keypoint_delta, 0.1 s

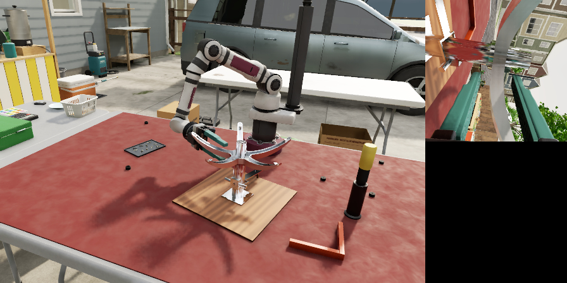R 43 408 857, 63 8 -77, 9 -100 -3, 42. Camera 557, 1 40 92, 100 -3 0

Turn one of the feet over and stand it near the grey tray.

R487499515500500500500500500
